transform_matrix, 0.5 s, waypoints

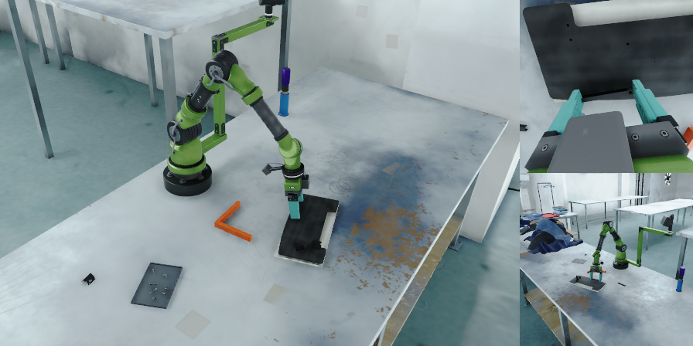R 401 80 36, 14 7 -99, 41 -91 0, 81. Camera 996 -1009 1005, -47 68 -56, 81 58 3
matrix: 0.899 0.415 0.140 0.401 0.409 -0.910 0.067 0.080 0.155 -0.003 -0.988 0.036; gripper: 0.081

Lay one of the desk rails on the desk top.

matrix: 0.899 0.415 0.140 0.403 0.409 -0.910 0.067 0.080 0.156 -0.003 -0.988 0.031; gripper: 0.071
